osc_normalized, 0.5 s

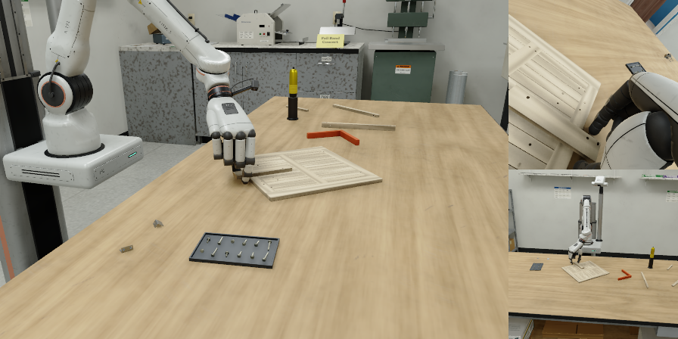R 603 -45 783, 1 -2 -100, 62 -78 2, 25, tips 22 34 176, 21 100 178, 9 61 105, -14 57 94, -30 56 84. Base. Camera 941 -1023 1167, -28 90 -34, 96 29 -1

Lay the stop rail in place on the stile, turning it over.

[0.000, 0.000, 0.006, 0.000, 0.000, 0.000, 0.79, 0.002, 0.034, 0.001, 0.004, -0.048, 0.001, 0.000, 0.000, 0.000, 0.000, 0.000, 0.000, 0.000, 0.000, 0.000, 0.000, 0.000, 0.000]
